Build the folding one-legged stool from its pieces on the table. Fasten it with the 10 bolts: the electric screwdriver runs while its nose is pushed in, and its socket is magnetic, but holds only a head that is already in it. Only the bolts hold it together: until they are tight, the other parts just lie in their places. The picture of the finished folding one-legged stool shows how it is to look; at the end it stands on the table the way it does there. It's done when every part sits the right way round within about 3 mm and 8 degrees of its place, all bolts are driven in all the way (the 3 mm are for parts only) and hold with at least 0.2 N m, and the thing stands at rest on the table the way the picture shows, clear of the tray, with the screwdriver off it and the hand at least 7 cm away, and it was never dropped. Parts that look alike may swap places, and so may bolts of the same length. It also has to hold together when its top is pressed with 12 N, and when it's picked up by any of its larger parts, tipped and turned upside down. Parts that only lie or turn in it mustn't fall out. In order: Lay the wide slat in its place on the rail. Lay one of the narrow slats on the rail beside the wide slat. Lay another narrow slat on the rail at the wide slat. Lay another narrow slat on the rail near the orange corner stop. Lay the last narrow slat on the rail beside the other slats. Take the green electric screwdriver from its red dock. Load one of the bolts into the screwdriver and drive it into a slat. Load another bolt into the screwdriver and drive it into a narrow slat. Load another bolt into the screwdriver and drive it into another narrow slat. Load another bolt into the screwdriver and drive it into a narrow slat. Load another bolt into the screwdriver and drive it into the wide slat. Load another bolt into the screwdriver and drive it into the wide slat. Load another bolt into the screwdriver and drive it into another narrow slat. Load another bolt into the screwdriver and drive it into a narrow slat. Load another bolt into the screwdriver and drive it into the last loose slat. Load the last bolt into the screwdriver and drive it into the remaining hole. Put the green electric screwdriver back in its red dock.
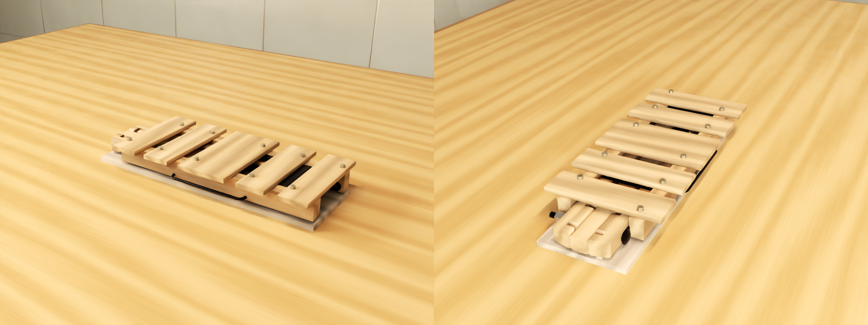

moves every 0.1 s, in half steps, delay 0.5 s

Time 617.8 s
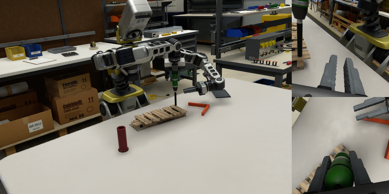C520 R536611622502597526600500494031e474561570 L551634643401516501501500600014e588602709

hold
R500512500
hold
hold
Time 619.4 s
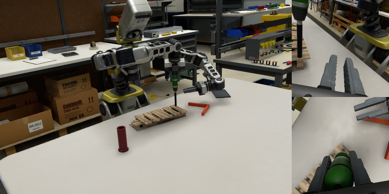C520 R536611622501597526600500495031e475561570 L551634643401516501501500600014e588602709

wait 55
R500508500
R500500500
R500492500500498498500e498490502
R500492500500494498500
R500488500500492498500
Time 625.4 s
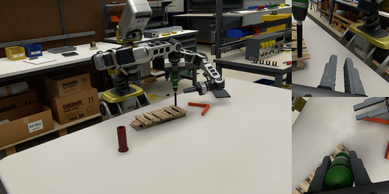C520 R536611622502597526600500494031e474561570 L551634643401516501501500600014e588602709

R500472500
R497458496
R489460486498504500500
R478464467498510502500
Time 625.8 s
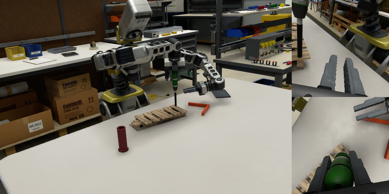C520 R536610622501597526600500497031e474560570 L551634643401516501501500600014e588602709

R462470446496518503500
R451476425494522501500
R443480416494524501500
R443484414494526503500e418488470
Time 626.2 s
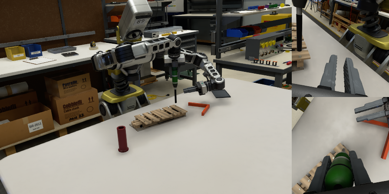C520 R536603621502597525600499497031e473557570 L551634643401516501501500600014e588602709

R445484416494526503500
R445484416492526501500
R443484416494526501500
R443482416496526501500
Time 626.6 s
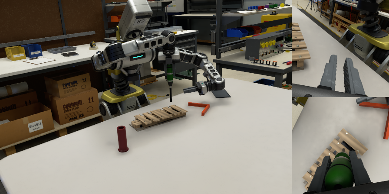C520 R526598607504597522598500482031e459555563 L551634643401516501501500600014e588602709

R445482416496526503500
R445482418496526501500e433500499
R443480418498526500500
R443480418498526498500
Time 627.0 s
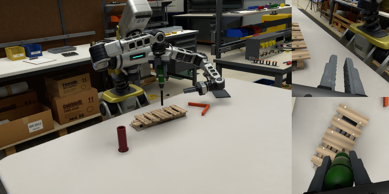C520 R512594587508598516592499461031e442554559 L551634643401516501501500600014e588602709

R445482416500526498500
R445482418502526498500
R445482418502526498500
R445484416502526498500e459506507
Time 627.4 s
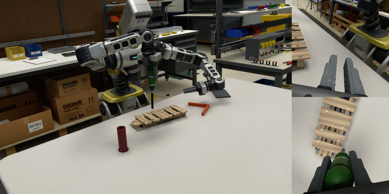C520 R500591569510599513583499444031e427555558 L551634643401516501501500600014e588602709

R445484416504526497500
R445484416505526495500
R445486416505526495500
R446488420503526495500
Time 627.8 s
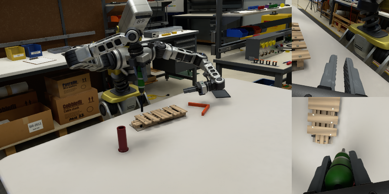C520 R488587551515598512571498429031e415558559 L551634643401516501501500600014e588602709

R451492427503524495500
R459500440504518497500
R477514461502510500500
R491522483500504500500
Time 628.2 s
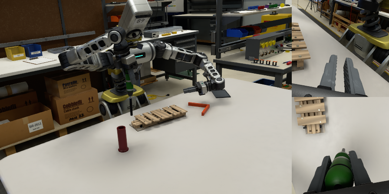C520 R476584533520597512556499417031e409560560 L551634643401516501501500600014e588602709

R499516496498502500500
hold
hold
hold
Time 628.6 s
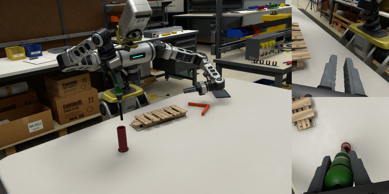C520 R469586522523597512546500411031e407561560 L551634643401516501501500600014e588602709

hold
hold
hold
hold
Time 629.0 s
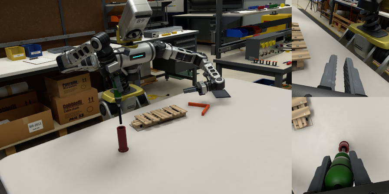C520 R469587522523597511545499411031e407562561 L551634643401516501501500600014e588602709

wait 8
R498512500
R496532501
R496552501e483514505
R498564500
R500568502
R502566500
R500556500
R500544500
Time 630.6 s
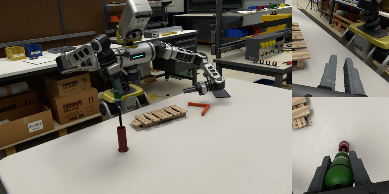C520 R469592522523597511545499411031e404564561 L551634643401516501501500600014e588602709

R500536500
R500534500
R500532500
R500530498
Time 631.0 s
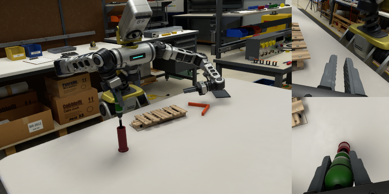C520 R469608522523597511545500411031e402569561 L551634643401516501501500600014e588602709

R500520498
hold
hold
hold
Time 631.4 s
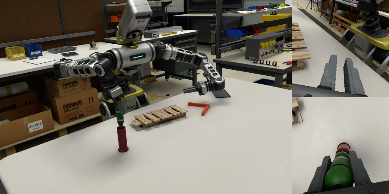C520 R469615522523597511545499411031e401572562 L551634643401516501501500600014e588602709

hold
hold
hold
hold
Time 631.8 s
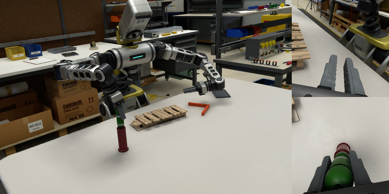C520 R469618522523597511545499411031e401572562 L551634643401516501501500600014e588602709

hold
R500502502500500500539
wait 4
R495486497 L507490505
R491466495 L514476512
R487442494 L524460520
R484424491 L533446525500500500540
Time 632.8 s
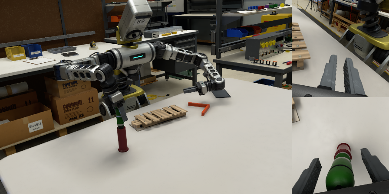C520 R469619522523597511545499411070e400572562 L551634643401516501501500600014e588602709

R482420491e508470501 L537442526500500500540
R483424493 L537448526500500500540
R485440493 L530458523500500500510
R491458493 L521470519
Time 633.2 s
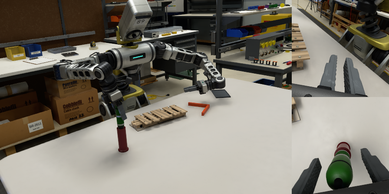C520 R467612521523597511545499411070e400571562 L554630646401516501501500600014e589600711

R495478495 L512484510
R498492498 L505494503
hold
R500500500
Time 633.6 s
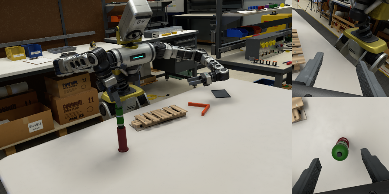C520 R464598520523597511545499411070e402566562 L561620650401517500500500600060e589595716

hold
hold
hold
hold
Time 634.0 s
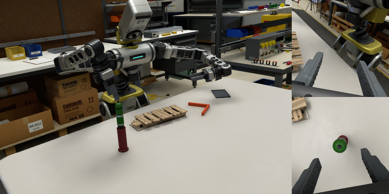C520 R463593519523597511545499411070e403565562 L563617652401516500500500600060e589594717

hold
hold
hold
hold
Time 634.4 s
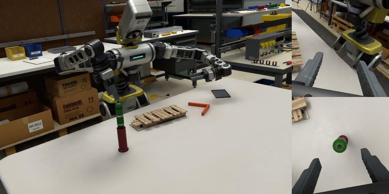C520 R463593519523597511545499411070e403565562 L563617652401516501501500600060e589594717

hold
hold
hold
hold
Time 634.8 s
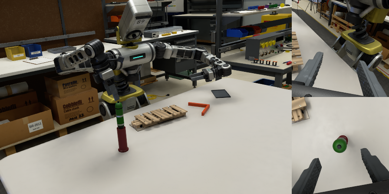C520 R463593519523597511545499411070e403565562 L563617652401516501501500600060e589594717

done
